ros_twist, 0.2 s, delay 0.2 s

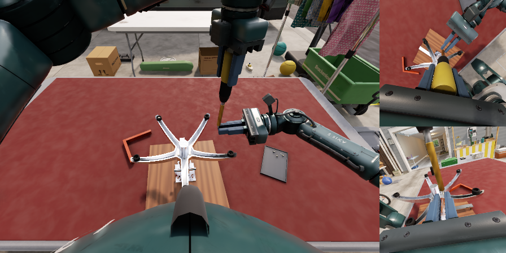R 455 -100 225, 0 99 -16, 100 0 1, 10. L 455 -86 407, 0 1 -100, -90 -44 0, 34. Base. Head 0 47. Camera 109 0 607, 68 0 -73, 0 -100 0

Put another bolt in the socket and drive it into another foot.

right_twist: {linear: {x: -0.003, y: 0.000, z: -0.014}, angular: {x: 0.00, y: 0.00, z: 0.00}}
right_gripper: {position: 0.010}
left_twist: {linear: {x: 0.000, y: 0.000, z: 0.000}, angular: {x: 0.00, y: 0.00, z: 0.00}}
left_gripper: {position: 0.000}
cmd_vel: {linear: {x: 0.000, y: 0.000}, angular: {z: 0.00}}
head: {pan: 0.00, tilt: 0.00}
